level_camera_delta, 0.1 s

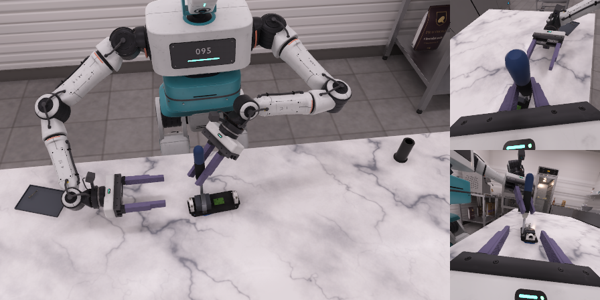R -193 985 688, 99 4 15, 15 -1 -99, 85. L -83 936 703, -57 69 -45, -60 3 80, 30. Base. Camera 1821, 0 76 66, 100 0 0

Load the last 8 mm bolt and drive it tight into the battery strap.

R500500500 L501500500500500500470 B500500500
